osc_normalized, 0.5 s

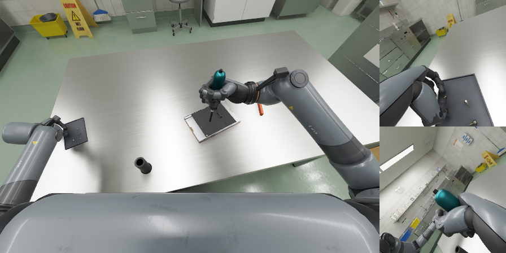R 363 -32 319, -67 74 2, 74 67 1, 0, tips 38 59 105, 24 37 69, 6 36 69, -12 33 63. L 442 594 5, 14 -14 -98, -65 -76 1, 1, tips 17 -34 108, 25 -58 109, 6 -44 75, -13 -40 67. Base. Head 0 60. Camera 117 0 611, 50 0 -87, 0 -100 0

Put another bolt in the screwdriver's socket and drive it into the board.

[0.000, 0.000, 0.000, 0.000, 0.000, 0.000, 1.00, 0.000, 0.000, 0.000, 0.000, 0.000, 0.000, 0.000, 0.005, 0.008, 0.000, 0.000, 0.000, 0.001, 0.006, -0.043, 0.000, 0.000, 0.000, 0.98, 0.000, 0.000, 0.000, 0.000, 0.000, 0.000, 0.000, 0.000, 0.000, 0.000, 0.000, 0.000, 0.000, 0.000, 0.000, 0.000, 0.000]
